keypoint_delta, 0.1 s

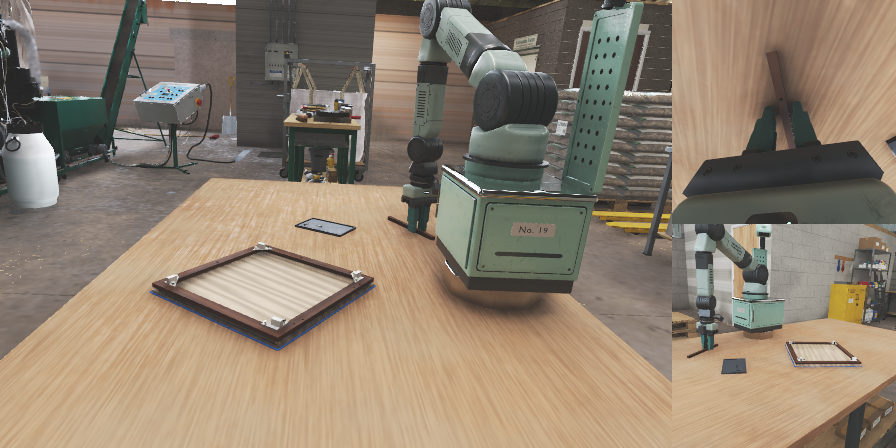R 254 381 1262, 1 100 0, -88 1 -48, 26. Camera 396, 2 29 96, 100 -5 0

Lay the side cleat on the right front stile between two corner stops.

R501500501475501486521500510
